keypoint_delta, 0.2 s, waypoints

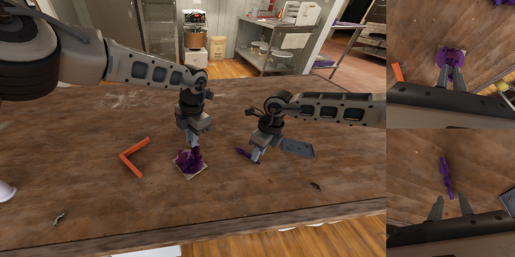R 230 429 362, 0 100 0, 74 0 67, 34. L -5 362 362, -1 100 -1, 62 0 -79, 13. Base. Camera 473, 0 65 76, 100 0 0

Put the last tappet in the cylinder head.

L500502500492500510508500490 B500500500
